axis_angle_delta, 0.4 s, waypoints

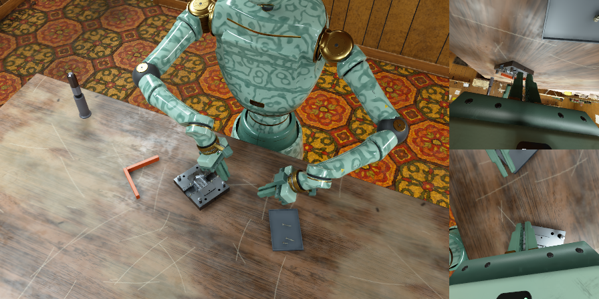R 530 36 99, 3 40 -92, 100 -8 0, 6. L 530 167 80, 16 -75 -64, 98 20 1, 7. Base. Camera 1303 407 1279, -57 -27 -77, -41 91 -2

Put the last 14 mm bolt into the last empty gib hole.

right position: 3.9 -8.9 -1.6; rotation: 0.00 -0.02 -1.00 25.8; gripper: 0.0
left position: 5.9 7.2 -1.1; rotation: 0.98 0.18 -0.02 35.3; gripper: 0.9
base: 0.0 0.0 0.0
